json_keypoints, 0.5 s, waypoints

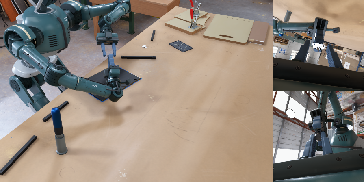R 459 -10 203, -56 66 50, -45 26 -85, 17. L 443 8 213, 57 -67 -48, 70 70 -14, 44. Base. Camera 1249 -1188 991, -39 72 -58, 87 48 2
{"right": {"points": [525.9, -89.1, 142.7, 467.4, -14.3, 218.3, 450.8, -4.7, 187.1]}, "left": {"points": [375.0, 88.4, 270.8, 465.3, 30.3, 208.3, 420.5, -14.1, 217.5]}, "base": [0.0, 0.0, 0.000]}

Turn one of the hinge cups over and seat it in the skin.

{"right": {"points": [526.0, -89.2, 142.8, 463.5, -12.1, 211.1, 454.5, -6.9, 194.0]}, "left": {"points": [375.1, 88.1, 270.9, 450.2, 15.0, 211.6, 435.8, 0.7, 214.5]}, "base": [-0.1, 0.1, 0.000]}
